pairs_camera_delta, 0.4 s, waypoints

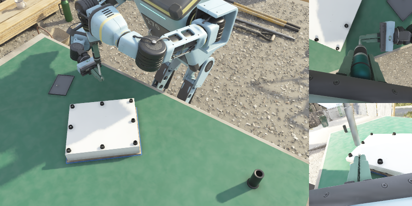R -258 -119 1309, 65 68 -35, -75 50 -44, 2. L -253 -221 1174, -2 65 76, -36 -72 60, 31. Base. Camera 1819, 0 -65 -76

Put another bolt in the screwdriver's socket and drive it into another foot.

R: position x=+2 y=+0 z=-1 rotation rx=-0.5 ry=+0.8 rz=-0.5 grip=-2 | L: position x=+0 y=+0 z=+0 rotation rx=+0.0 ry=+0.0 rz=+0.1 grip=-31 | base forward=+0 left=+0 turn_left=+0.0
